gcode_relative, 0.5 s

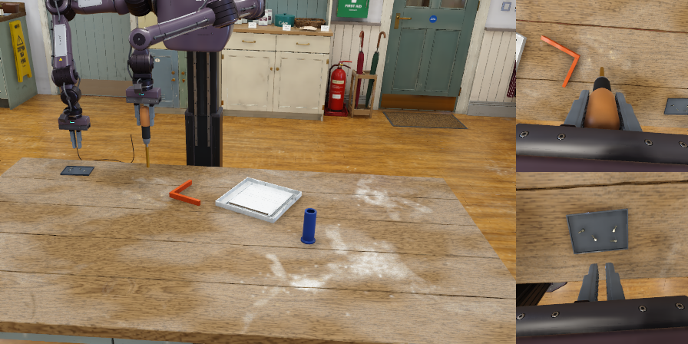R 262 -462 102, 0 -1 -100, 7 -100 1, 10. L 455 -117 287, 0 0 -100, 0 -100 0, 35. Base. Camera 2054 354 862, -91 -4 -42, -6 100 4

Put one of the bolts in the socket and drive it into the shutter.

T1 G91 G1 X-0.1 Y-0.5 Z-0.2 A0.0 B0.0 C0.0 S9.8
T2 G91 G1 X-0.1 Y-0.5 Z0.0 A0.0 B0.0 C0.0 S24.8
